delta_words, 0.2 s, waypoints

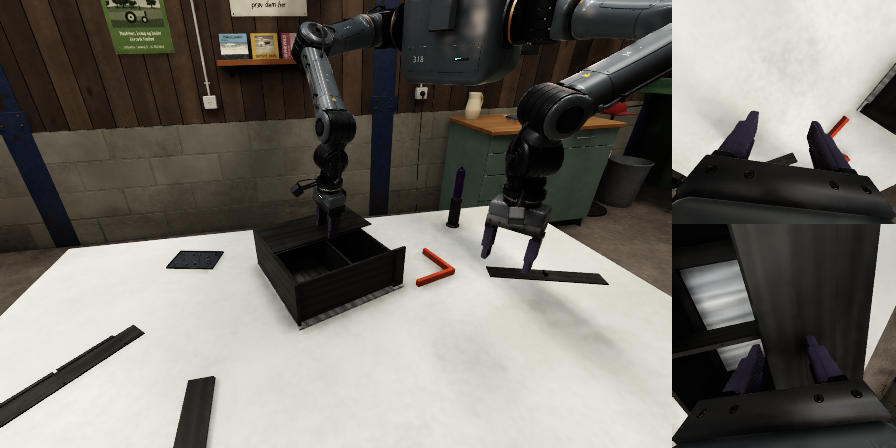R -34 437 817, -8 99 12, -49 -14 86, 58. L 337 374 554, -1 100 0, -73 0 69, 68. Base. Camera 581, -1 46 89, 100 2 0

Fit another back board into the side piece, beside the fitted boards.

R up 29 near 1 tipnear 3 tipright 2 open 9 L right 0 B500500500
